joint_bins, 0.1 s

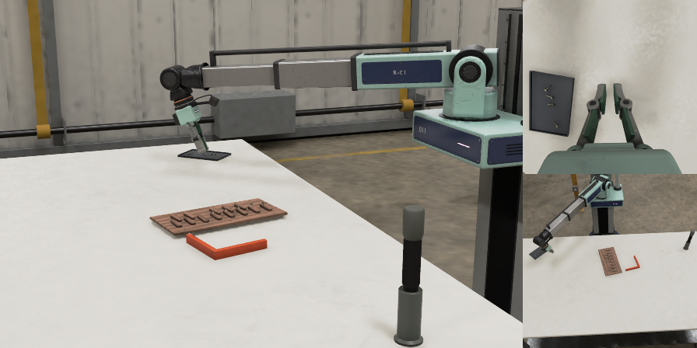R joints 37 86 206 206 -2 -107 -4, 677 -478 63, -30 19 -93, 54 84 0, 12. Torso joints 600. Base. Camera 1272 1816 601, -31 -91 -26, -95 33 -1

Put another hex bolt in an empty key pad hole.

129 127 136 136 116 123 106 33 128 128 128 128
